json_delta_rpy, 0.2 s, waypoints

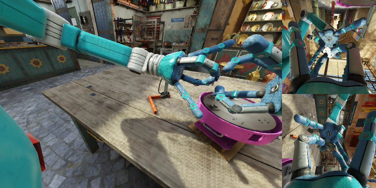R 392 42 240, 0 100 -2, 70 1 71, 32, tips 0 -23 111, 96 0 109, 0 23 111, -96 0 108. L 392 47 240, 0 -100 0, 70 0 -71, 16, tips 0 15 111, 88 0 116, 0 -15 111, -84 0 118. Base. Head 38 32. Camera 147 56 315, 66 53 -53, 62 -78 0

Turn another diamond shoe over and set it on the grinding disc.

{"right": {"position": {"x": -0.5, "y": 1.0, "z": 0.4}, "rotation": {"roll": -0.1, "pitch": 0.0, "yaw": -0.1}, "thumb": {"thumb_x": 0.0, "thumb_y": -0.1, "thumb_z": 0.0}, "index": {"index_x": 0.5, "index_y": 0.0, "index_z": 0.4}, "middle": {"middle_x": 0.0, "middle_y": 0.1, "middle_z": -0.1}, "ring": {"ring_x": -0.1, "ring_y": 0.0, "ring_z": -0.1}}, "left": {"position": {"x": 0.0, "y": -0.1, "z": 0.0}, "grip": 0.01, "thumb": {"thumb_x": 0.0, "thumb_y": -3.2, "thumb_z": -2.1}, "index": {"index_x": -0.1, "index_y": 0.0, "index_z": 0.3}, "middle": {"middle_x": 0.0, "middle_y": 4.8, "middle_z": -2.9}, "ring": {"ring_x": -3.3, "ring_y": 0.0, "ring_z": -2.5}}}
